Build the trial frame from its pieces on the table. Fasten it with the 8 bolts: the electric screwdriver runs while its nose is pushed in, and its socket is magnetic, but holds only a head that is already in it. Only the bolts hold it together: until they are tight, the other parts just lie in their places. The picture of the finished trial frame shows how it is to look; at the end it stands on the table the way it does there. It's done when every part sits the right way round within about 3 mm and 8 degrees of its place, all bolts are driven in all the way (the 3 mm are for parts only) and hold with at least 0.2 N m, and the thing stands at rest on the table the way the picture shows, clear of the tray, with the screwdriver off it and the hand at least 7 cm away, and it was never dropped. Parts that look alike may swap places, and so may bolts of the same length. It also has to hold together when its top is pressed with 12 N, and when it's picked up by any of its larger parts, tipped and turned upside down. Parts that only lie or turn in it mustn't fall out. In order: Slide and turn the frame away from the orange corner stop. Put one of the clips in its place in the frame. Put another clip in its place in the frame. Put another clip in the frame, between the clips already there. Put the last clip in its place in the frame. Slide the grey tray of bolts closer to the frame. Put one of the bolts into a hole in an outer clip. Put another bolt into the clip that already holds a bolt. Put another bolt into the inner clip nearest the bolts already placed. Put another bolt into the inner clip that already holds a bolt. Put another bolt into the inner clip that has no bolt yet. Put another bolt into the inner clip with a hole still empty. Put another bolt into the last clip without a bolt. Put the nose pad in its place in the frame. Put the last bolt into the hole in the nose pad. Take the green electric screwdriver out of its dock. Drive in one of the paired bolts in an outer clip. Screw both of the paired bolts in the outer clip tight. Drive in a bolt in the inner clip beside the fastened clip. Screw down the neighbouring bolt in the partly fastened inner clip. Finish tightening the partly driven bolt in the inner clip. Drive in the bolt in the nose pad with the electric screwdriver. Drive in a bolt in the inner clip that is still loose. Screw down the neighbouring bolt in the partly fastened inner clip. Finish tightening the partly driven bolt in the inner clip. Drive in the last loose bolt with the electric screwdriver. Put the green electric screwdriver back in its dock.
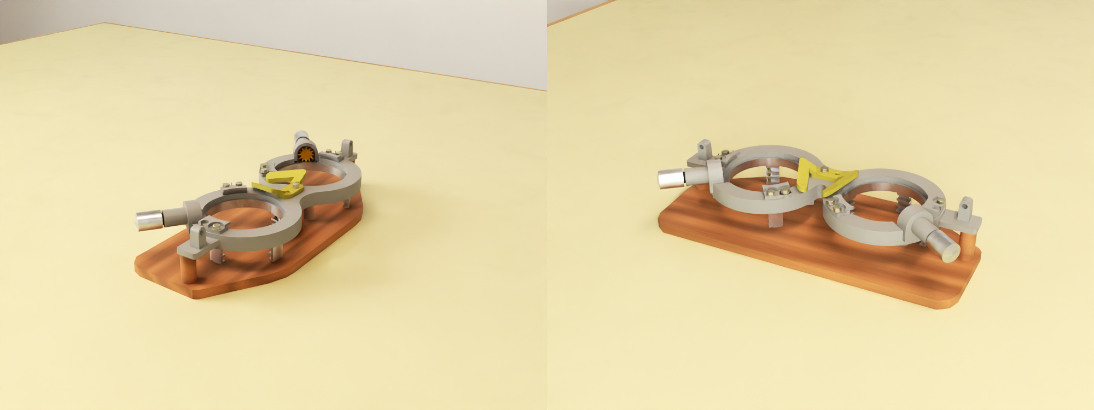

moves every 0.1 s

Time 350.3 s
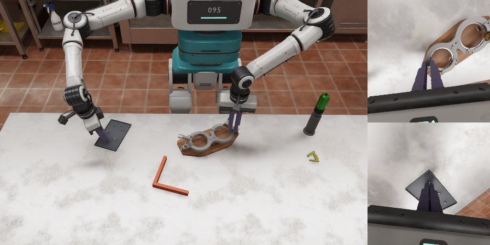C548 R426746447519598508460500592002e404656513 L553735450501600500401501510010e615634477

R500497500 L499498500
R503493499499498499500 L499496500
R508489497498494497500 L499492500500499500500
R515487496497488494500 L499489498500497500504
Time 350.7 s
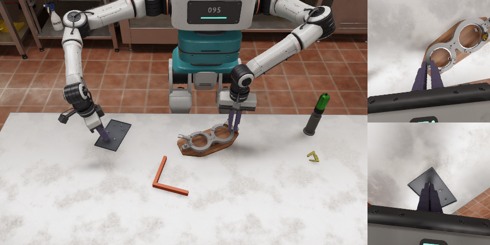C548 R428742447521597508454503589002e404655513 L553732450501600500400501509010e615633477

R524485494495481491500 L496487495500492500500
R532485492492475489500 L493487491500485500500
R537488491490471487500 L489490487500478500500
R539490490488470486500e504501493 L486492483500472500500
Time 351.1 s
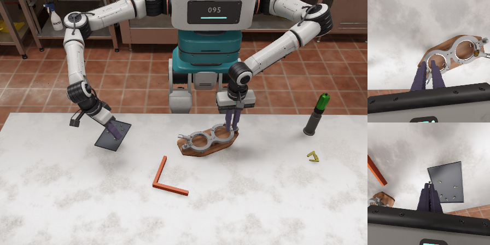C548 R443736443535593506426524563002e405656511 L549727445500600500402500482014e612631477

R539491489486470486500 L485493481500468500500
R540490489484470486500 L485494480500466500500e478497496
R540491490483471486500 L483494479500466500500
R540493490482472486500 L483495479499466500500
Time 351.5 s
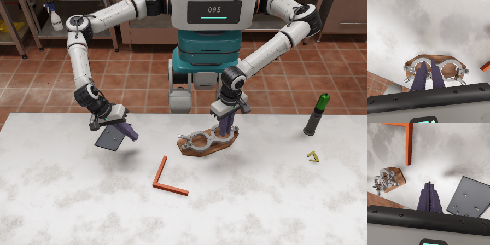C548 R460732438552586504415550517002e408657507 L542724436500600501423501436014e602630475

R540494489481473486500 L483496480499466500500
R540493489479473486500 L483495480500465500500
R539494489477474487500 L483495480500465500500
R539495489477475487500 L484495480499467500500
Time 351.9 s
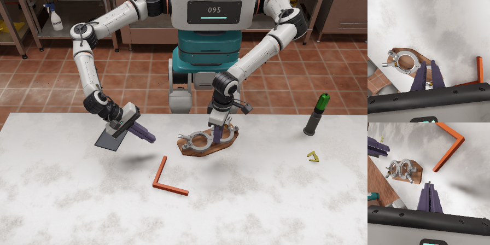C548 R478730433567575502431563465002e411662503 L535722428500600501466501406014e591633474

R540495490476476487500 L485496482499471500500
R540495490474478487500 L488497486500477500500
R539495490473479487500 L492497491500484500500
R539495489472480488500 L496498494499490500500
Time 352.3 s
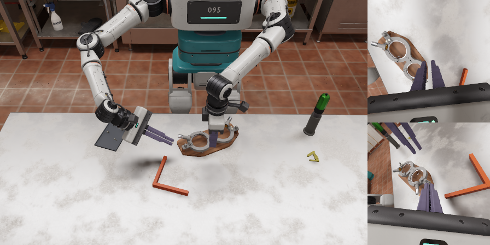C548 R495727429580561500461551423002e417670499 L530721422500600501498501400014e581636474

R539495489471481488500 L498500497
R538496489471482488500
R536498491472484489500
R535501493475487491500
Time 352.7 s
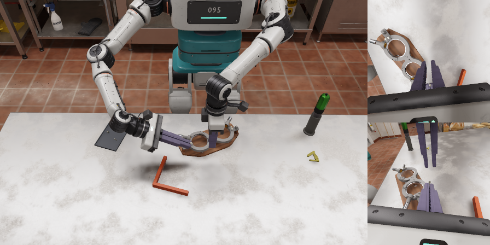C548 R512726424589546499491517402002e425679494 L530721422499600500499500400014e581636474

R532503494481491493500
R528504495487495495500
R524505497493498497500
R519504499497499499500
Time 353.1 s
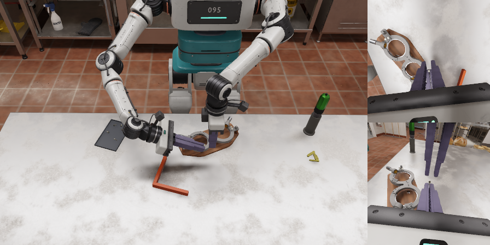C548 R524728423592540499498500400002e433685492 L530721422499600500499500400014e581636474

R514502499
R509501500
R504501500
hold
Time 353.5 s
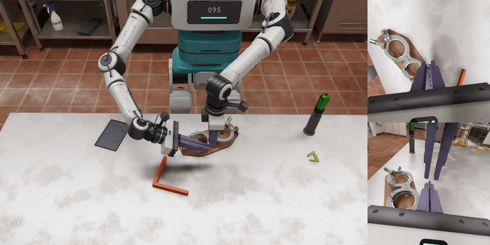C548 R527728422592540499499500400002e435686491 L530721422499600500499500400014e581636474

hold
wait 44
L500501501
L500503501
L500504500
